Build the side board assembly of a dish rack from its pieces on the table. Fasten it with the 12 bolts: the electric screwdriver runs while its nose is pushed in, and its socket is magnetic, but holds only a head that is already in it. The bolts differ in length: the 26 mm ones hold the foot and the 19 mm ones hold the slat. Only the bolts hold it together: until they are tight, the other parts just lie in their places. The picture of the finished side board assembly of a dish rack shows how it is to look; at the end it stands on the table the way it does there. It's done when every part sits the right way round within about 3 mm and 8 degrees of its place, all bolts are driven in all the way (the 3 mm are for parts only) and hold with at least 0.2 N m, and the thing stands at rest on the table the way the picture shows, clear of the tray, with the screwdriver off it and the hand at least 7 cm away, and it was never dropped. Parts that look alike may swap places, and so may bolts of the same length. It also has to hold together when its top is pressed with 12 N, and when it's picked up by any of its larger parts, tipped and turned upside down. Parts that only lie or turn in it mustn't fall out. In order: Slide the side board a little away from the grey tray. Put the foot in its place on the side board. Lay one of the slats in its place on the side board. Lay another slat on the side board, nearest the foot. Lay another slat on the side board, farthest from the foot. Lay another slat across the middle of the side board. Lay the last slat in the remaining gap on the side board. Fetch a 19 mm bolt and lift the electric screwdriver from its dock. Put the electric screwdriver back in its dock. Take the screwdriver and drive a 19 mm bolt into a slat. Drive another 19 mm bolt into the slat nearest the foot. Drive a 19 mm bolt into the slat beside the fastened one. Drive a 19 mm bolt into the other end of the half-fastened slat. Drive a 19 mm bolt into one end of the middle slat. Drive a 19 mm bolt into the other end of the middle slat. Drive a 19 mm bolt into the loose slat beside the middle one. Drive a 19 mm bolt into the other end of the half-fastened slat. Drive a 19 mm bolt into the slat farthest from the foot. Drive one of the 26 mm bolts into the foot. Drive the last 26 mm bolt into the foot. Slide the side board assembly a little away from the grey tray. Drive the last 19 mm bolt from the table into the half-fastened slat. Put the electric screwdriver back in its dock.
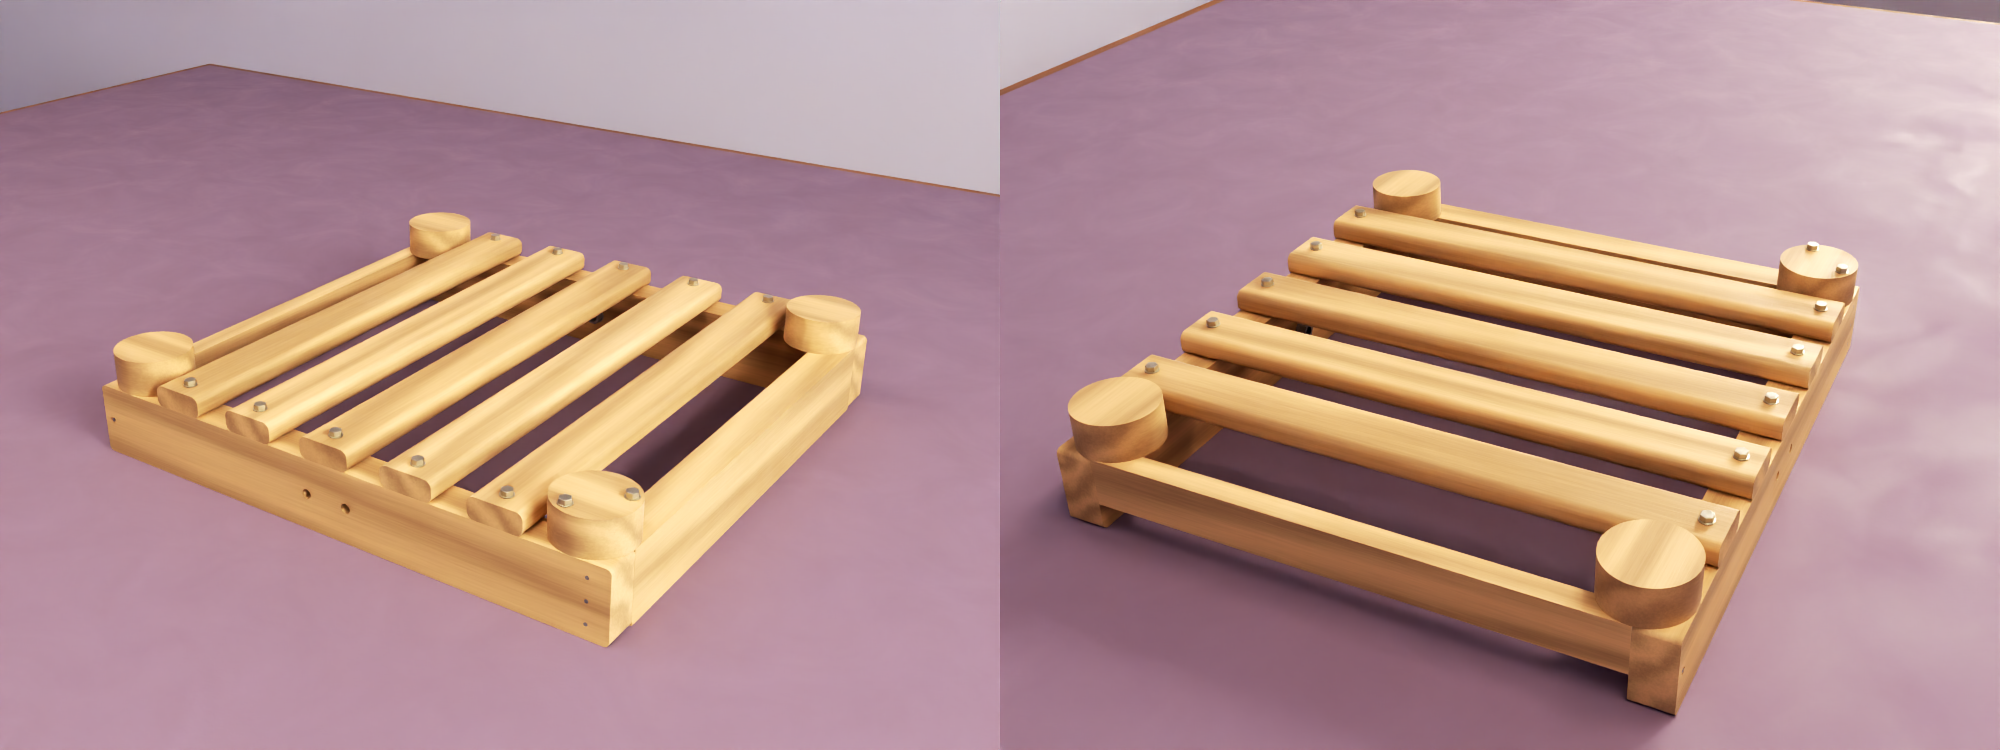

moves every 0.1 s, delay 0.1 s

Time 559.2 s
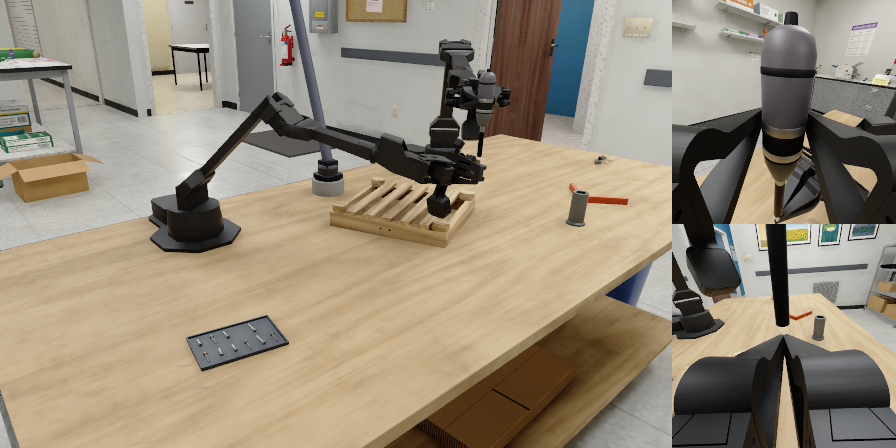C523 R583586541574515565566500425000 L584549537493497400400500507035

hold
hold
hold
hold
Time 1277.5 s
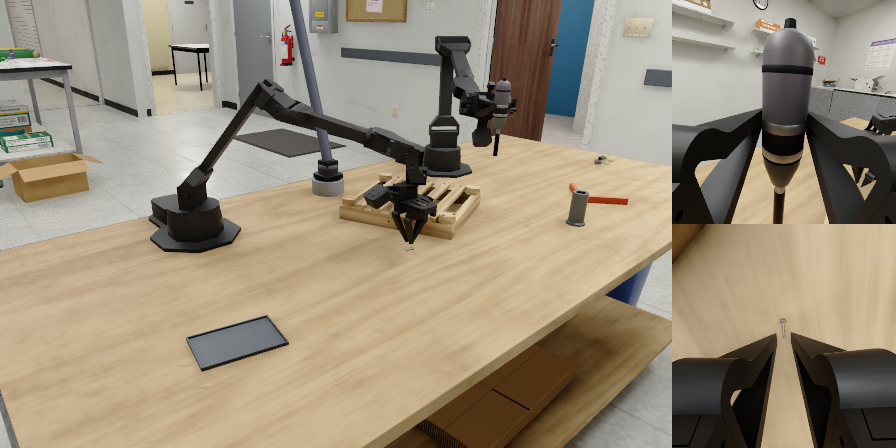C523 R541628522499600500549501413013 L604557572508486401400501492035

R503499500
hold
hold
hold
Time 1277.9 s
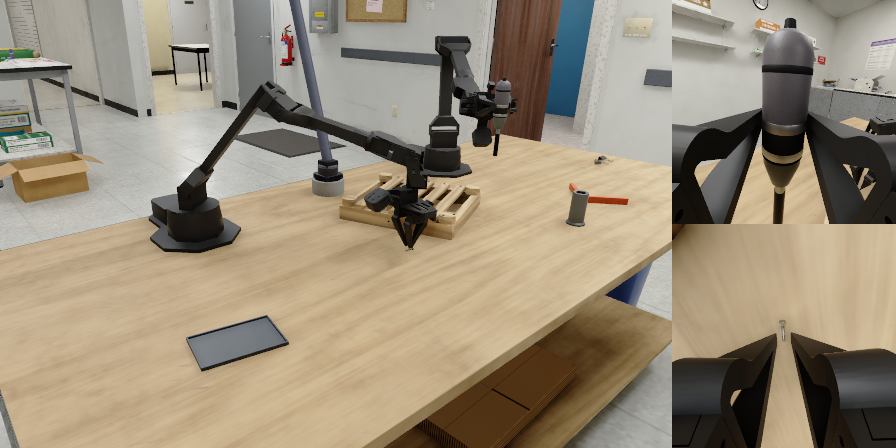C523 R541629522498600500549501413013 L604557572508486401400501492035

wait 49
R503495500
R504499501499499498500
R504501502
R504502502
R502502502500499499500
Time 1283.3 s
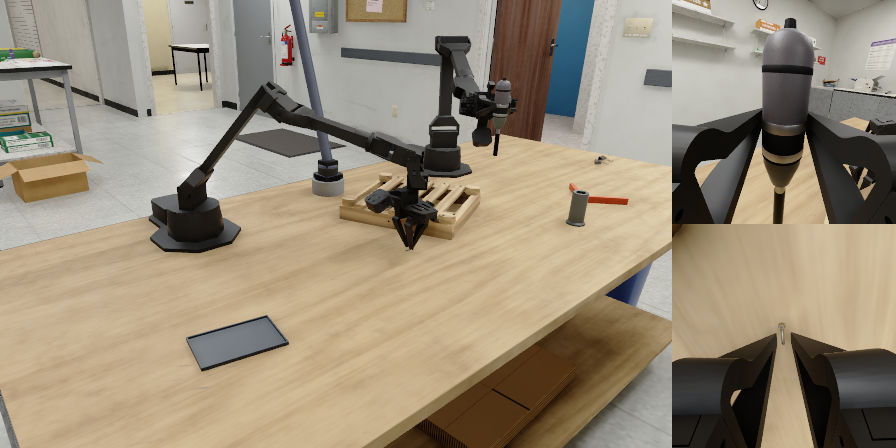C523 R542630522499600499549500413013 L604556572508486401400501492035

R501503502500499500500
R501502501
hold
R502498501
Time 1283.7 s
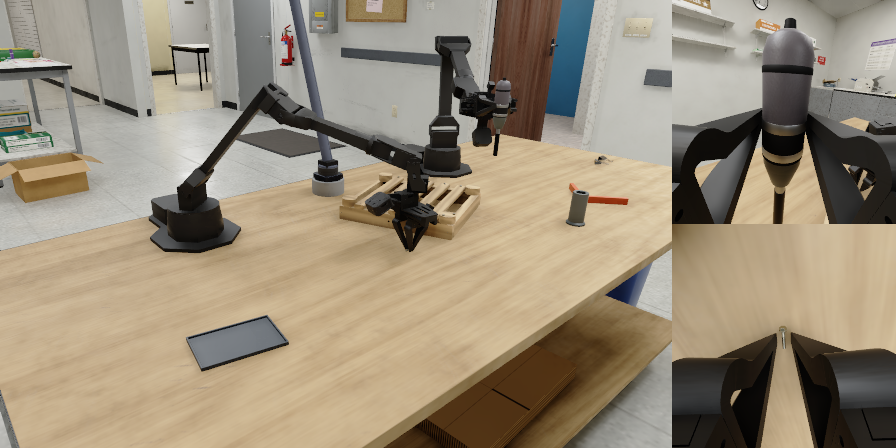C523 R542632522498600499550500413013 L604556572508486401400501492035

R502498501500499499487
hold
hold
hold
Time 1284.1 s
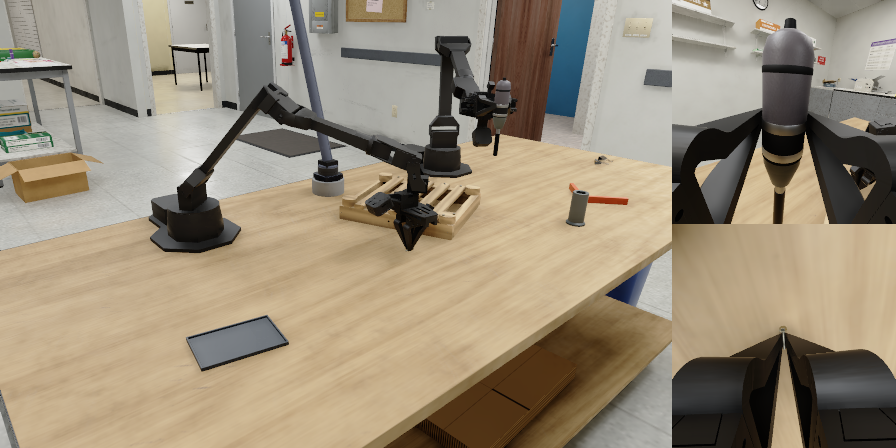C523 R542632522498600499550500413002 L604556572508486401400501492035

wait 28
R502496501 L499482503
R505482501499499497500 L496484497496501500500
R508466501499499494500 L492485490497503500500
R509457502500499493500 L484483477497506500500
R511451504503498492500 L476481464498508500500
R515447512509496489500 L469477453498510500500
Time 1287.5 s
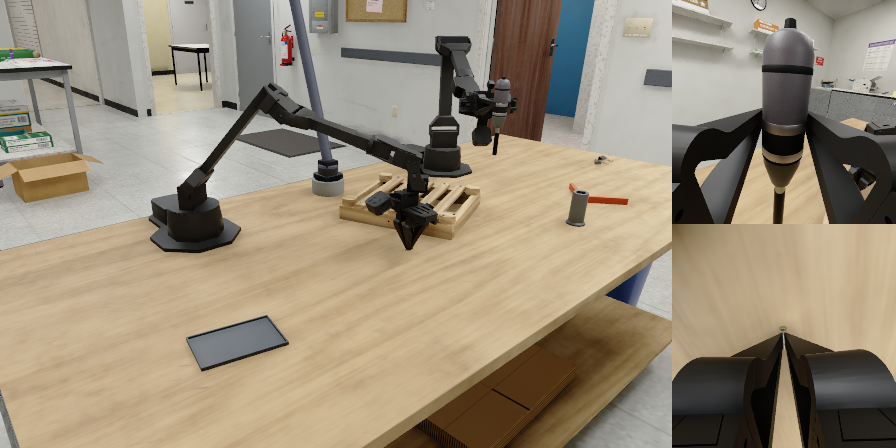C523 R542630522497600500550501414002 L602555568505486401400500495035

R520449521516493487500 L464473446497510500500
R526453530522491484500 L462471443497510500500
R532456536528489482500 L462471444497509500500
R536456538530488478500 L468475451497508499500
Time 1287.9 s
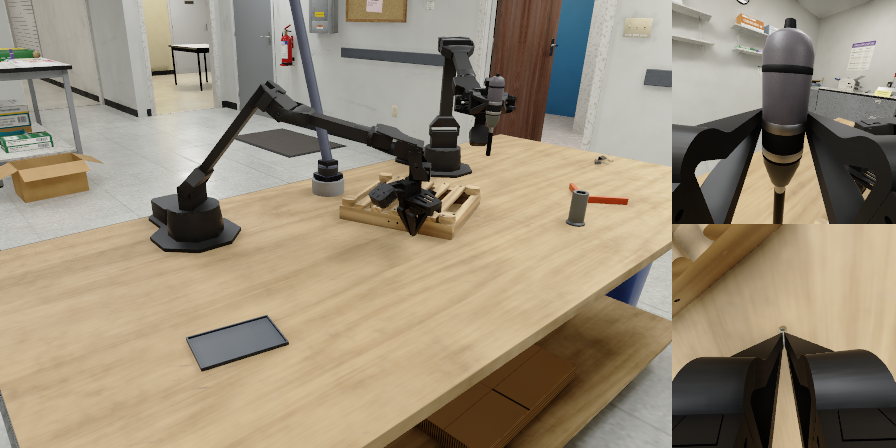C523 R546622529505598518558512419002 L592551551495486401400500506035

R539458536531488475500 L474481461497506499500
R540462533531490473500 L483489474
R543463529530493470500 L489496486497503500500
R545461523529497468500 L494497494
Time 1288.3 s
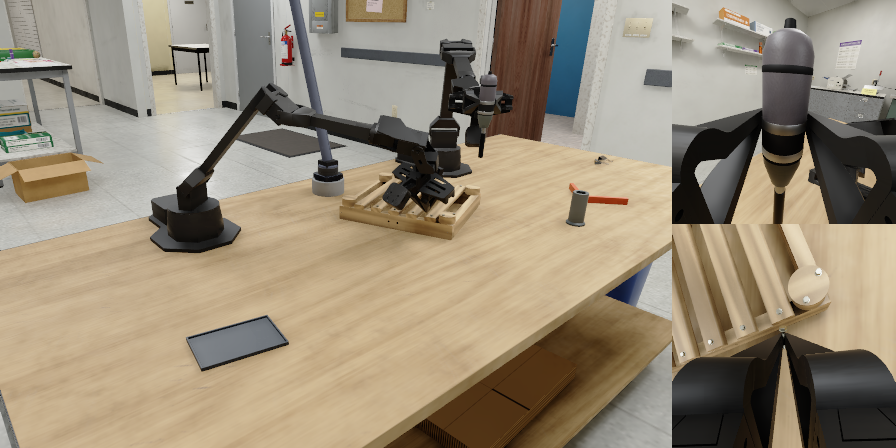C523 R557612541523583550572520434002 L584551539488487402401501512035

R547458516528500467500 L496494498
R546454507527502466500
R545452499526505465500
R541451491524507465500
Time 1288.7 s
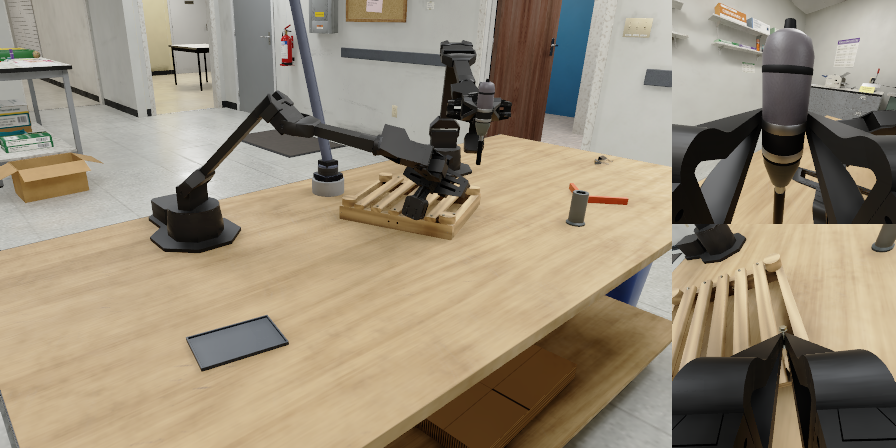C523 R570603547544554572579513441002 L584554538487488402401500513035

R537451484522509467500
R529457482517509473500
R522465483513508480500
R514474488508505487500
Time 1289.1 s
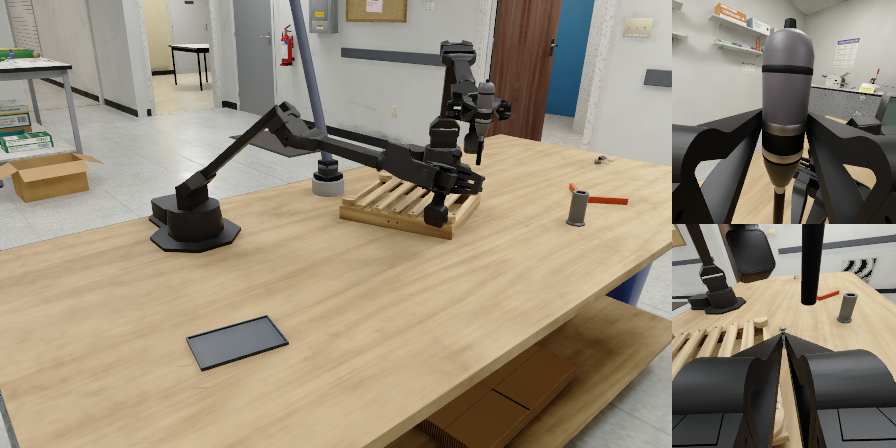C523 R580593543562520576577502436002 L584554538487487402401500513035

R508481492504503492500
R504484495
hold
hold
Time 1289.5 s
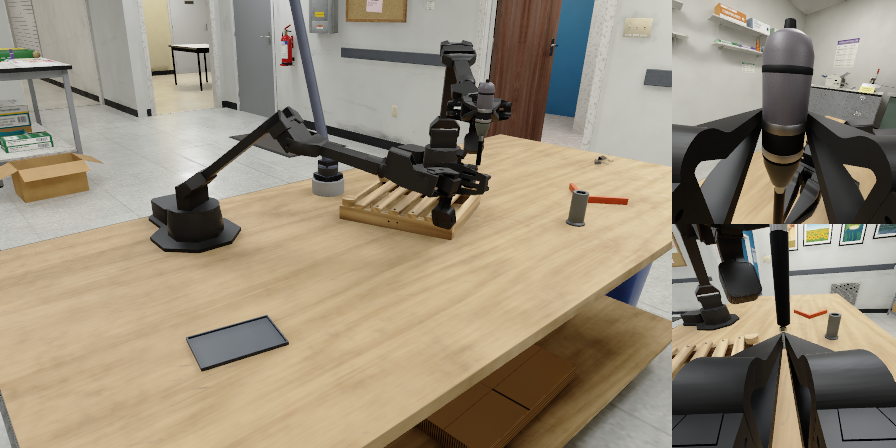C523 R583591541565513575575500434002 L584554538487487402401500513035

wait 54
L499484502
R501484499 L500473506494500501500
R500480499500500496500 L501460511491500501500
R500478499 L501466508492500502500
L501478503494500502500
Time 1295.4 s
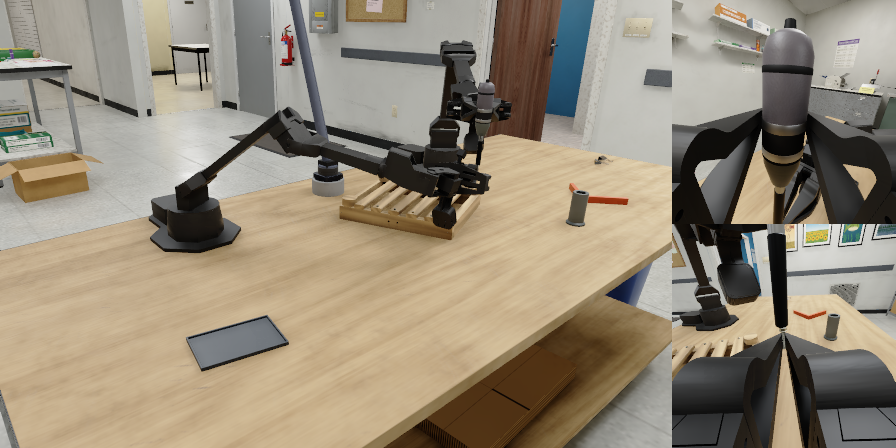C523 R583590541565513575575500434002 L584553538487487402401500513035

L501483502495500502500
L501484502496500502500
hold
L501486501
hold
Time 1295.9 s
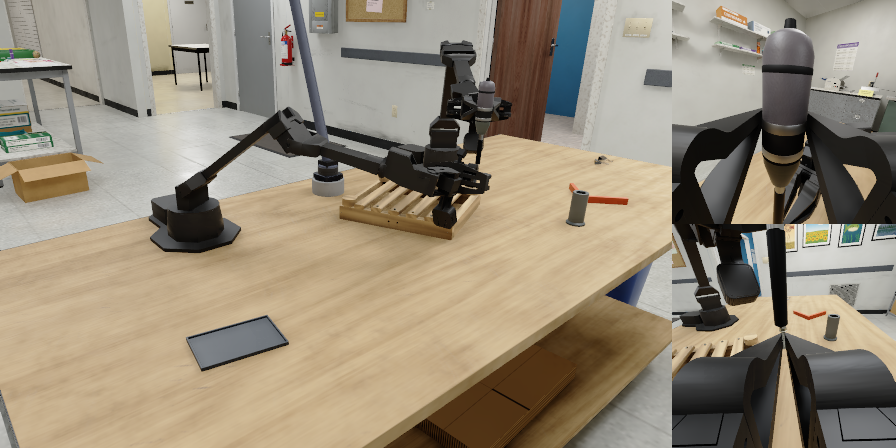C523 R583590541565512575575500434002 L584553538487486402401499513035

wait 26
L501481503496500501500
R499478500 L501468507493500501500
R499477500500500496500 L501456511491500501500
L501454512491500500500
R499476500 L501454512491499499500
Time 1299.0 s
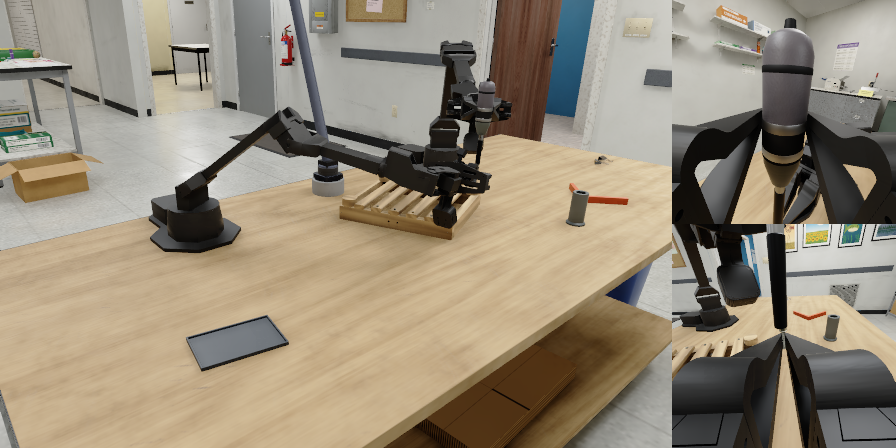C523 R583590541565512575575500434002 L584553538488486402401498513035

hold
L501457511
hold
hold
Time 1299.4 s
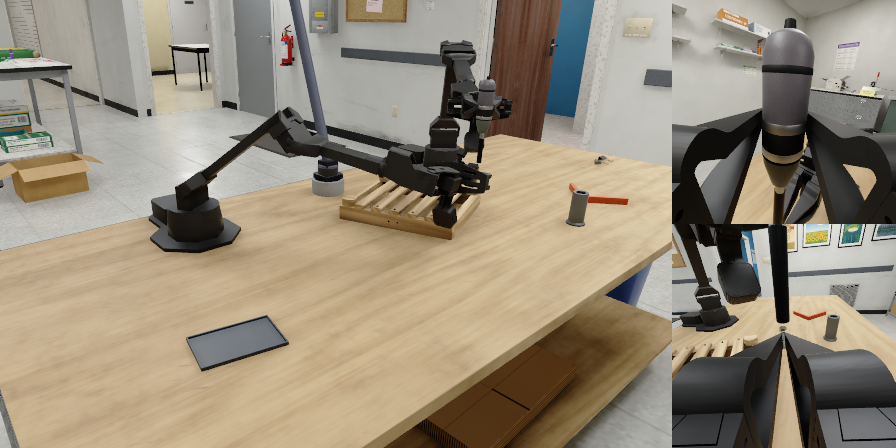C523 R583590541565512575575500434002 L584552538488485402401500512035

hold
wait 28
L500466509494500501500
L499480504496501501500
L499491500498501501500
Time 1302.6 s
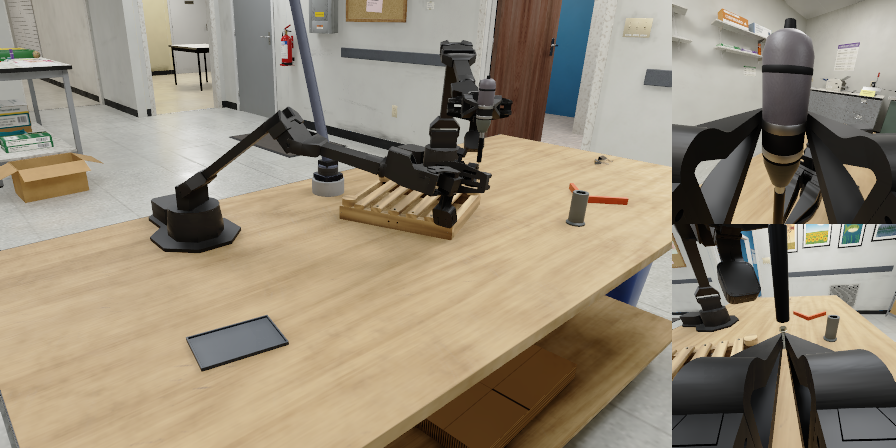C523 R583590541565512575575500434002 L584552538488485402401500512035

L499495499499500501500
L500496498499500500500
L500493499497500499500
R499476500 L499490500
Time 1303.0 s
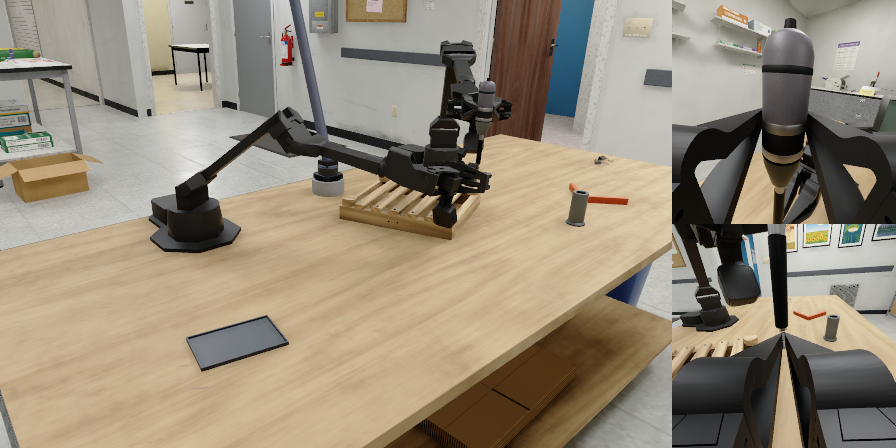C523 R583590541565512575575500434002 L584553538488486402401499512035

R499476500500500495500 L499490500496500501500
L499490500497501502500
L499490500497500500500
L499489501497500499500
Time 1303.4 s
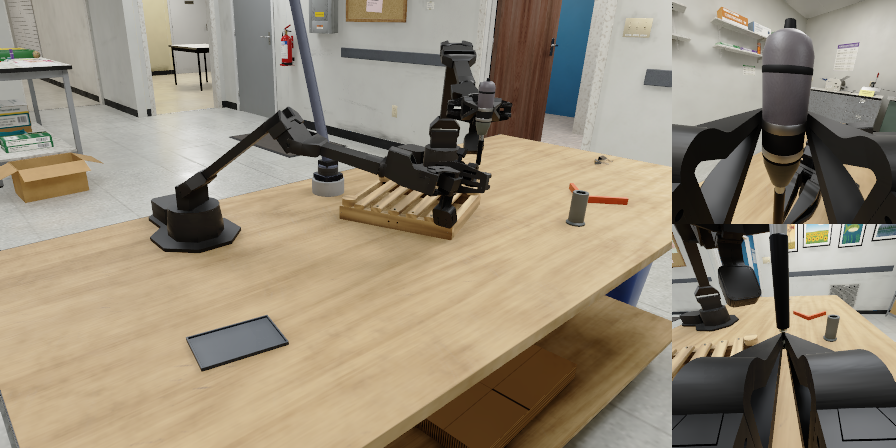C523 R583590541565512575575500434002 L584554538488486402401499513035

L499488501496500501500
R499473500 L499488501497501503500
R498463500500500493500 L500489501497501502500
R497457500 L500490501497500500500
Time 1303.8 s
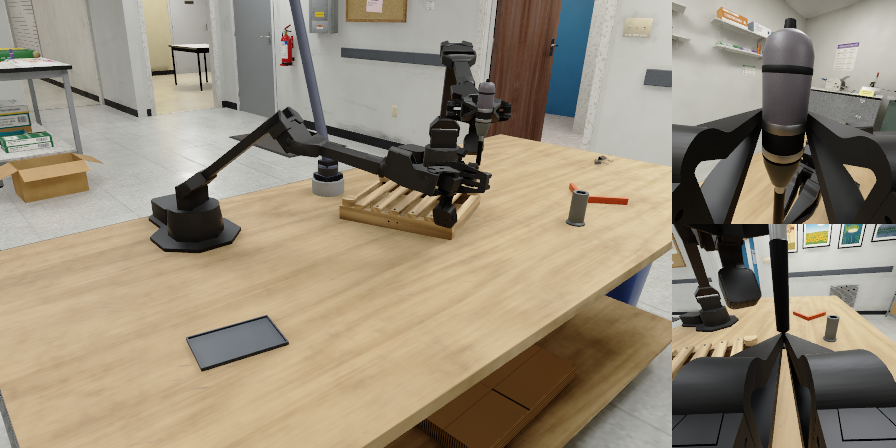C523 R583590541565512575575500434002 L584553538488485402401499513035

R497456500500500492500
hold
hold
R497456500499500492500
hold
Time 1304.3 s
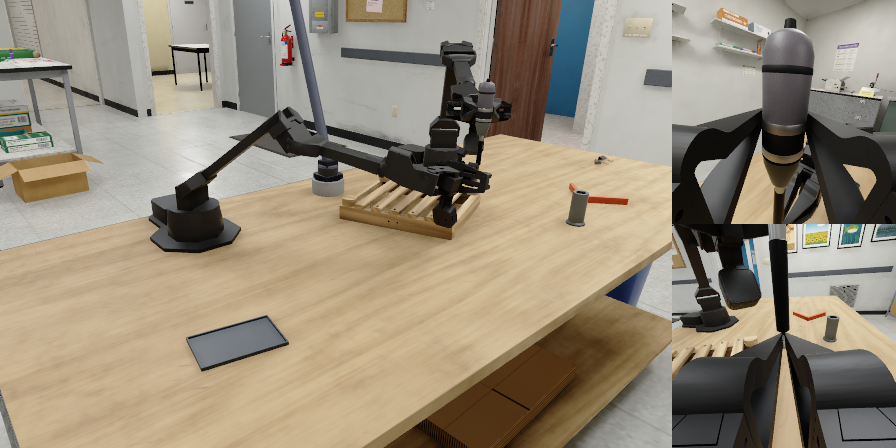C523 R583589541566512575575500434002 L584553538488485402401499512035

hold
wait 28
R497457501500500492515
R497457501500500492510
hold
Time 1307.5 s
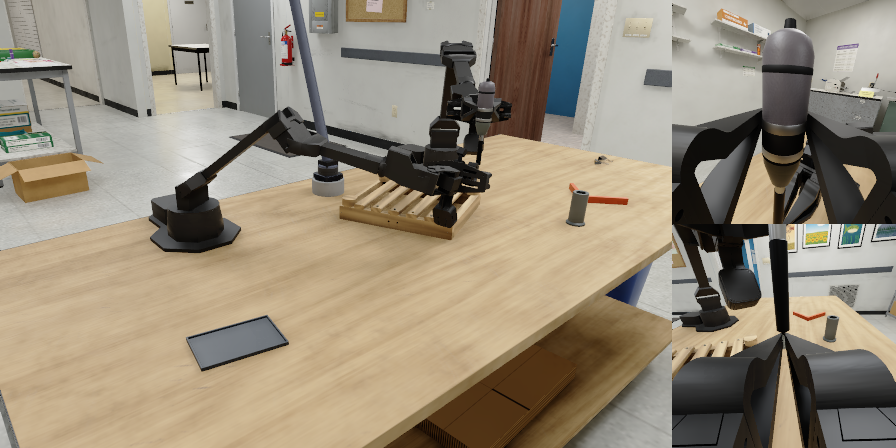C523 R583589541566511575575500434009 L584553537488485402401499512035

hold
R496460500498500493496 L500488502
R493459498 L500485502497500500500
R489458494497500493505 L499483503496500501500
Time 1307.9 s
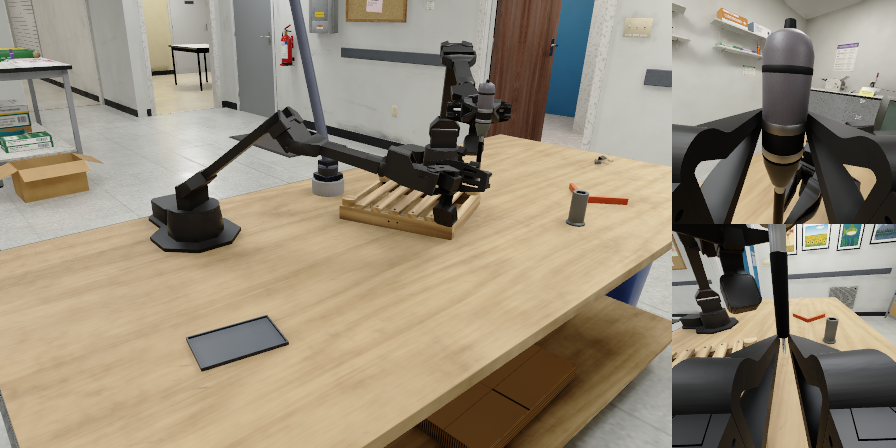C523 R583589541566511575575500434007 L584554537488485402401500512035

R483455487 L497481504496501501500
R477455481496500493500 L494478508494501500500
R472456477495500494500 L485471514493503500500
R468464480493500497500 L472468521491505501500
